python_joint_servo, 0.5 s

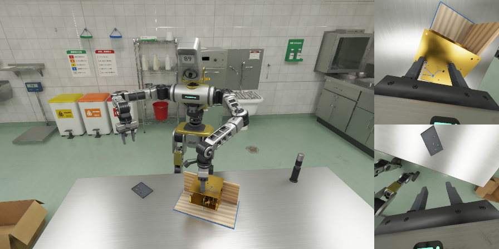R joints 81 62 -76 105 88 -97 -8, 430 -297 1047, 0 0 -100, 78 -63 0, 45. L joints 87 23 -104 59 96 -77 -49, 569 179 944, -1 1 -100, -99 -11 1, 61. Torso joints 484. Base. Camera 1317 292 1650, -87 -23 -44, -25 97 0
right.servo_j([1.422, 1.084, -1.323, 1.839, 1.529, -1.700, -0.143])
right.gripper.move(0.045)
left.servo_j([1.526, 0.407, -1.813, 1.033, 1.668, -1.338, -0.848])
left.gripper.move(0.061)
torso.move(0.484)
base.move(0.000, 0.000, 0.000)

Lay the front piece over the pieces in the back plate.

right.servo_j([1.422, 1.085, -1.323, 1.839, 1.529, -1.700, -0.143])
left.servo_j([1.517, 0.400, -1.813, 1.020, 1.664, -1.334, -0.851])
left.gripper.move(0.051)
